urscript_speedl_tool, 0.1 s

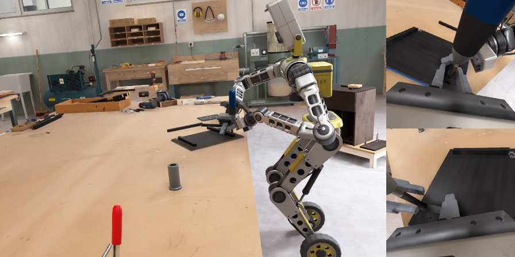R 111 498 1716, -46 58 -68, -83 -1 56, 0. L 161 462 1681, -61 42 67, 73 -3 68, 26. Base. Camera 521, -2 26 97, 100 8 0

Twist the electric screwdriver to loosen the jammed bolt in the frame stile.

speedl(in_tool([0.000, 0.000, 0.000, 0.00, 0.00, 0.00]), a=5) # right
rq_move(255) # right
speedl(in_tool([-0.014, -0.004, 0.004, -0.89, -0.07, 0.56]), a=5) # left
rq_move(194) # left
set_base([0.000, 0.000, 0.00])
